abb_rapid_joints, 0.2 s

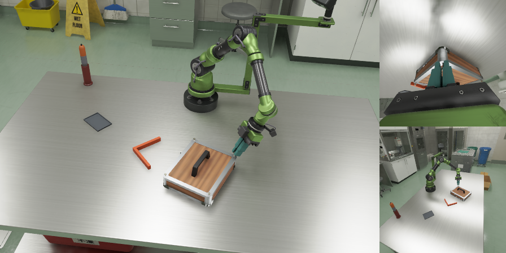R joints -53 38 -24 94 -32 66 87, 411 179 78, 18 -42 -89, 89 45 -3, 8. Camera 1494 81 1092, -76 -7 -64, -11 99 3
MoveAbsJ [-53.4,38.4,-24.0,94.0,-32.5,66.0,87.3], vmax, fine, tool0;
g_MoveTo 8.2;

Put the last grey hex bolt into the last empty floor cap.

MoveAbsJ [-53.5,38.7,-24.1,93.9,-32.5,65.9,87.6], vmax, fine, tool0;
g_MoveTo 0.1;
